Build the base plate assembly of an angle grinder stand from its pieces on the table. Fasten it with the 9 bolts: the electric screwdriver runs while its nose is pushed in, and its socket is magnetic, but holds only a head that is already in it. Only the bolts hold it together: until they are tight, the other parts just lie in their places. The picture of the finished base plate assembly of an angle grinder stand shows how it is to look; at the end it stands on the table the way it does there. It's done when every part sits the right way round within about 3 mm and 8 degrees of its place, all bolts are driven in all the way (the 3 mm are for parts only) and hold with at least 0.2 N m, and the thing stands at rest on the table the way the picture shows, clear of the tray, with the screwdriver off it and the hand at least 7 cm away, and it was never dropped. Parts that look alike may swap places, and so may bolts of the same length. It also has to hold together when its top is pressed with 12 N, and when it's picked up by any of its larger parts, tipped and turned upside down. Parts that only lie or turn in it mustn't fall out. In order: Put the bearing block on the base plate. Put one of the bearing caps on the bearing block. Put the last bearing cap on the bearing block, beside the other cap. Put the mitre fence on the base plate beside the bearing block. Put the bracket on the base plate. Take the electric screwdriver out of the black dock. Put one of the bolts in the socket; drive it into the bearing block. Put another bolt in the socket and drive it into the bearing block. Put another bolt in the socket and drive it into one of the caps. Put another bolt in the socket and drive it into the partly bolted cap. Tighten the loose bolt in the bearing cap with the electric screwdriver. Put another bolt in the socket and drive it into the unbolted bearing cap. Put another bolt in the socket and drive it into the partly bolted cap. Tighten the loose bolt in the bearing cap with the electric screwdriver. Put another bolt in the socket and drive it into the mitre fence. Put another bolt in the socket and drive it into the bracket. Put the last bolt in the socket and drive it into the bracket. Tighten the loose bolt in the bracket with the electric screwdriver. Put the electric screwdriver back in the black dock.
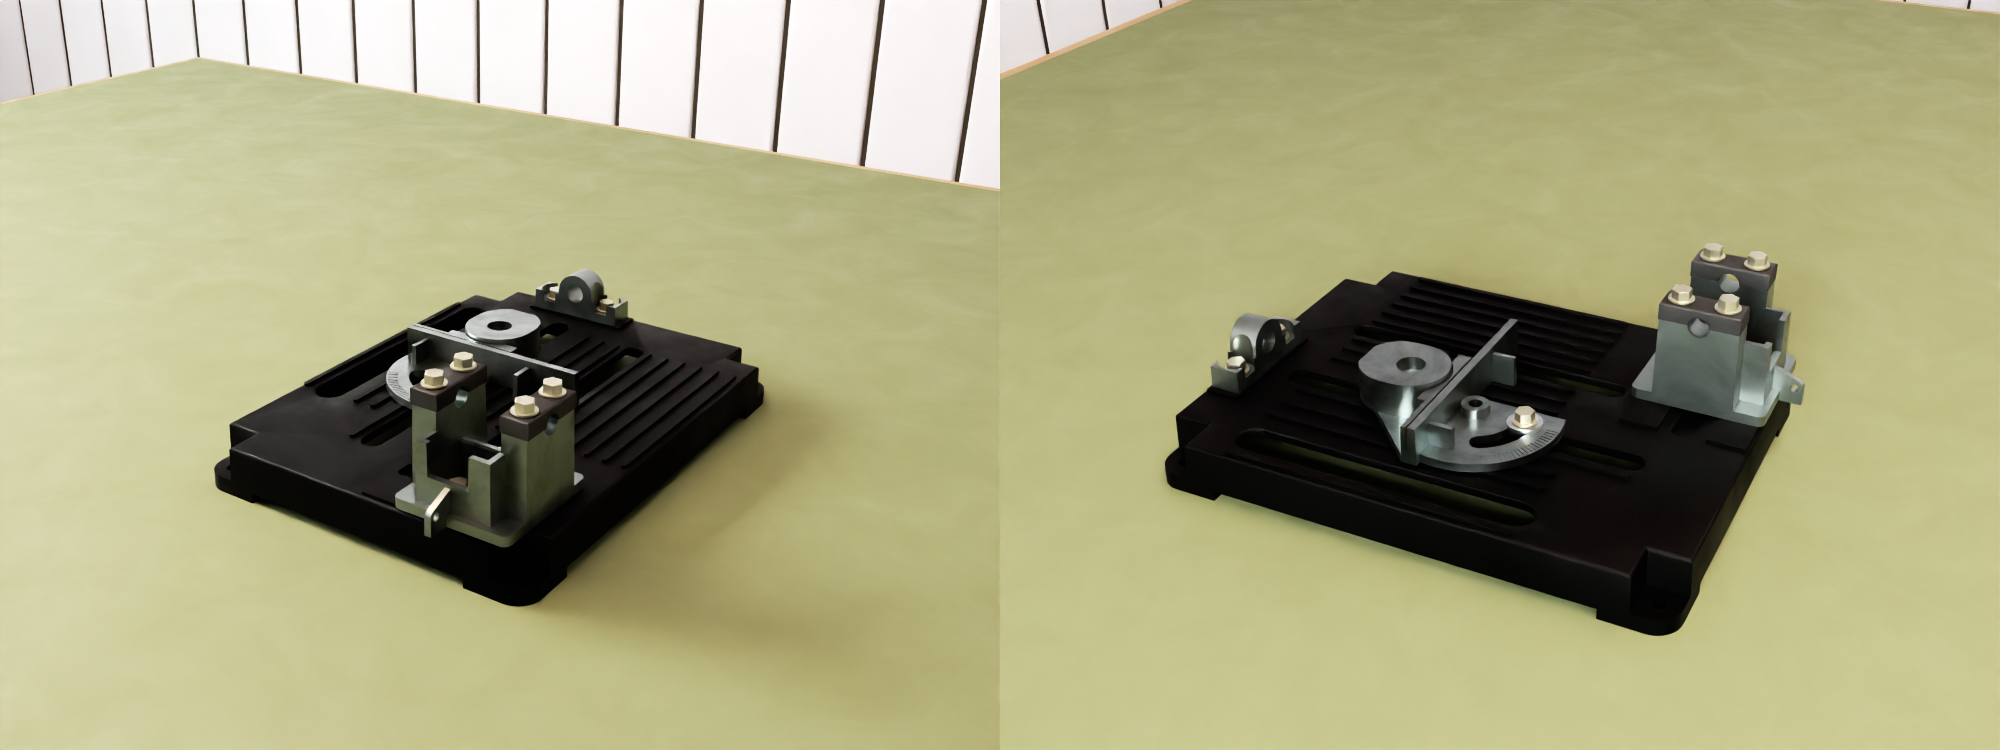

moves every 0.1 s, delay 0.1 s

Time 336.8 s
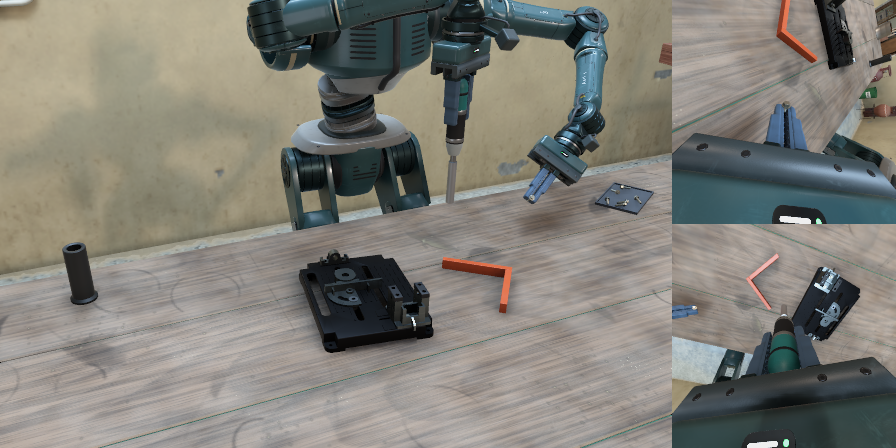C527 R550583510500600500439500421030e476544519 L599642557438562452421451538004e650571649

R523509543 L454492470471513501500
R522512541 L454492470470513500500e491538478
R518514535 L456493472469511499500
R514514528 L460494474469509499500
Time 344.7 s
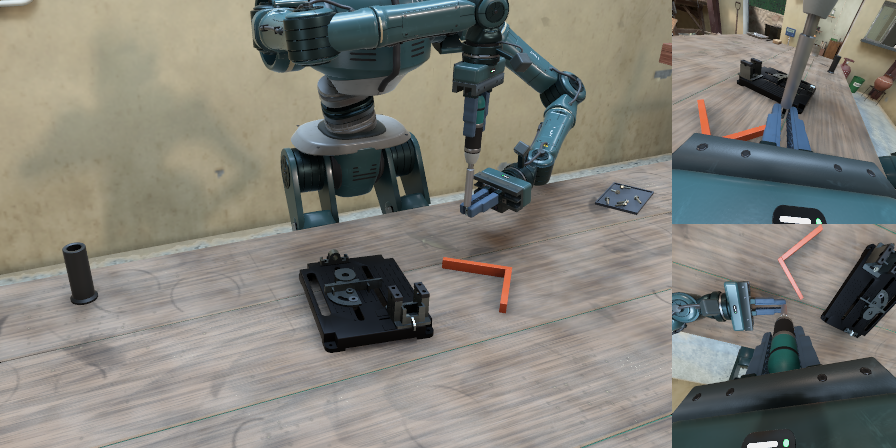C527 R563597535501600501439501421030e489550520 L563636534422517440439502580009e637606633

R498493498 L511499508501500500500
R495489494 L520500515502500500500
R490488486 L528501522506500499500
R483490476 L535503527512500498500
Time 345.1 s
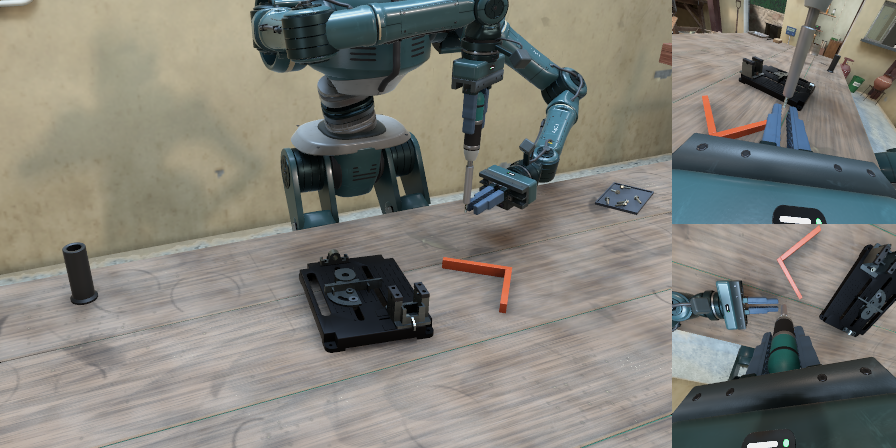C527 R562594533501600501439501421030e487549520 L570636538422519440439500579009e640601639

R478492468 L539504530518499497500
R475495463 L541506533523498497500
R474497461 L542507534526497496500
R473498460 L543507534526496495500
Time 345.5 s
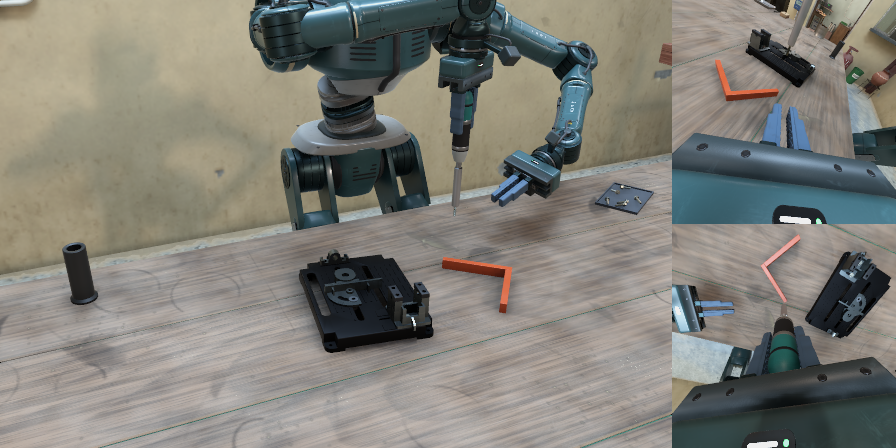C527 R553592522501600501439501421030e479549518 L584637549424535445438484577009e646588645

R472499460 L544508534525496495500
R472499460 L544508535524495495500
R473501460 L545508534523494494500
R473502460 L544508533522493493500
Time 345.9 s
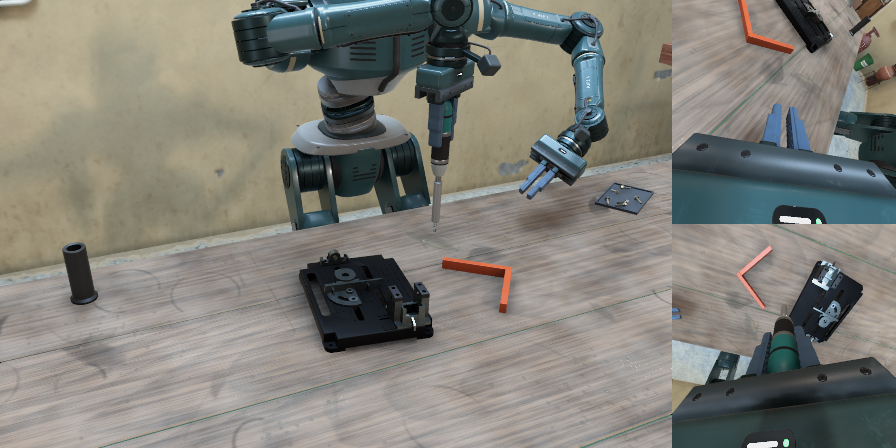C527 R540591503501600501439501421030e466550517 L605641566432561459430462560009e649571655

R473505460 L544508533521492492500
R475507460 L545506534521491492500
R477510463 L545506534520491492500
R479511468 L545508532520490491500
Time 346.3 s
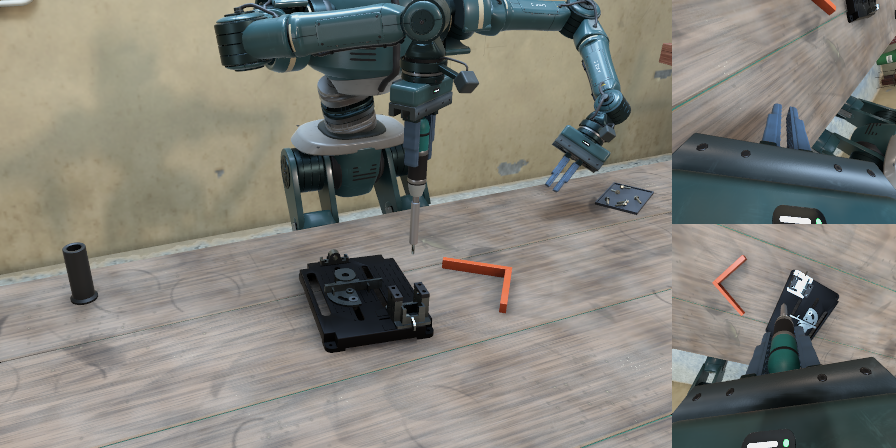C527 R530594488500600501439501421030e462552517 L622644578442576471420455540009e648565660

R484511476 L543509531520490490500
R490508485 L544508532519489489500
R495504493 L544509533519488487500
L544509535519486486500
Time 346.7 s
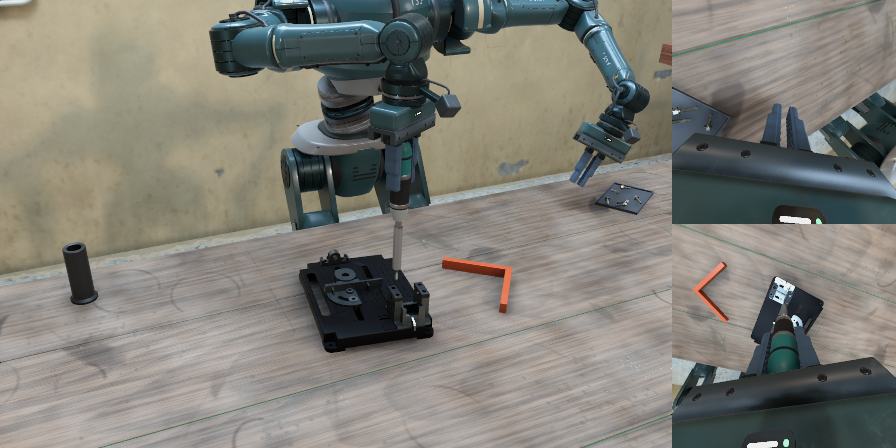C527 R523598477500600501439501421030e460554517 L641647592458590487410459515009e647562663

R500499499 L543510534519485485500
L542511532519484483500
L539511528517485483500
L532511523513488486500
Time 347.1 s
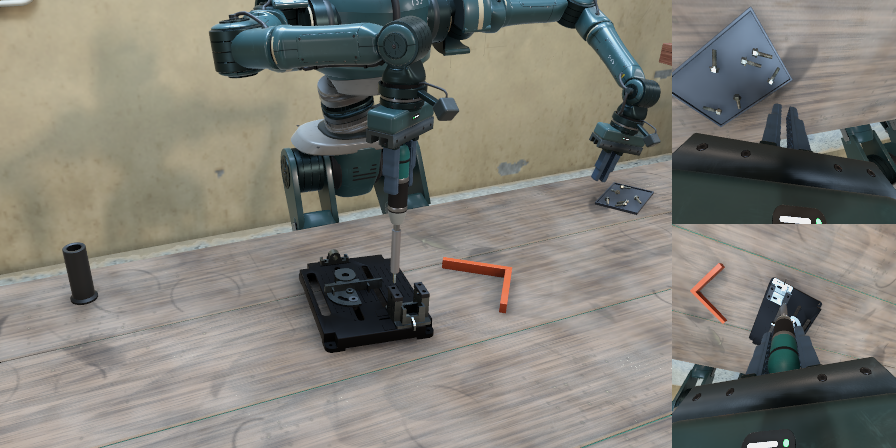C527 R523599476500600501439501421030e460554517 L659651606479598506403480485009e647560664

R500499501 L523509517509492489500
L515506511506495493500
L508503506
hold
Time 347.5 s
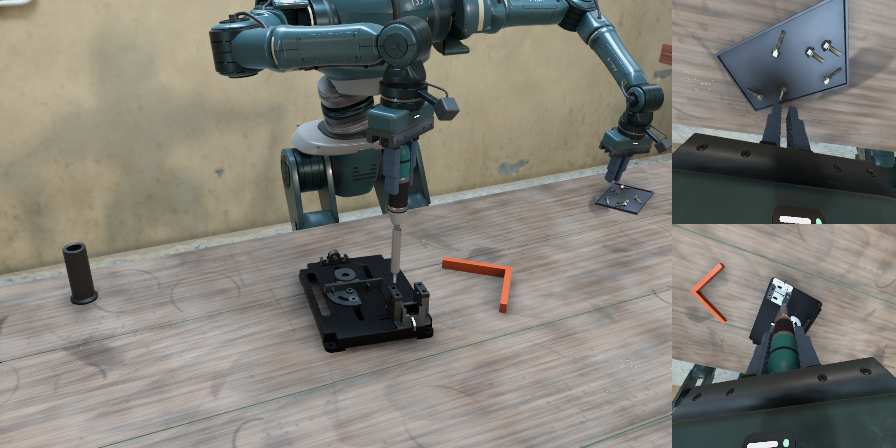C527 R523599477500600501439501421030e460554517 L671654614494598519405500470009e647562663

hold
hold
hold
hold
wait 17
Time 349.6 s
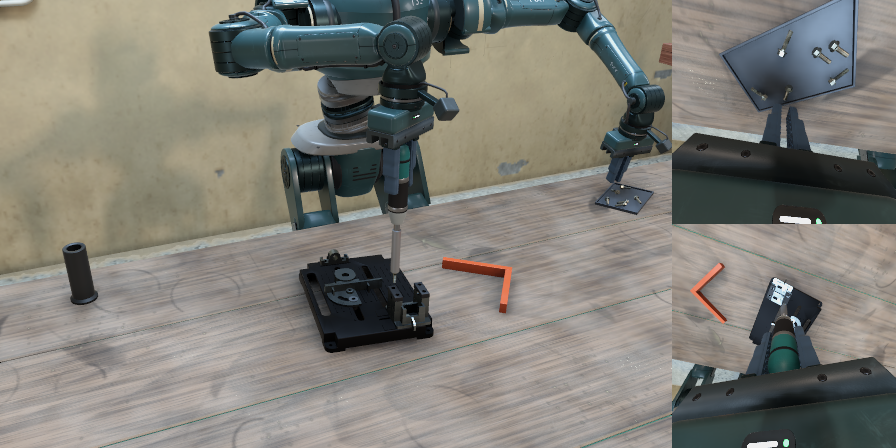C527 R523599477500600501439501421030e460554517 L671655614494598519405500470009e647562663

hold
hold
hold
hold
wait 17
